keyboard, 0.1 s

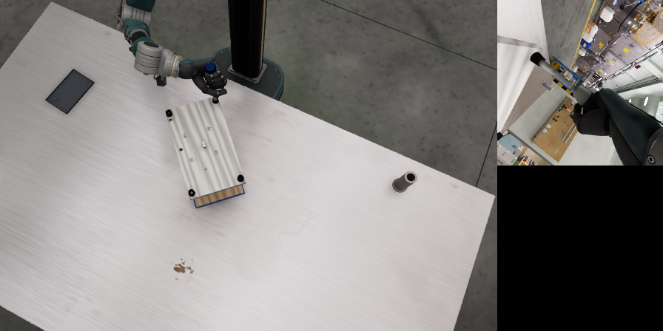R -62 1017 526, 62 9 -78, 77 15 63, 0, tips 35 65 102, 20 39 66, 5 37 66, -9 33 62, -23 33 58. Base. Camera 1310, 1 95 31, 100 -1 0

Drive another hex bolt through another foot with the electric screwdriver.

> d1 f1 w1
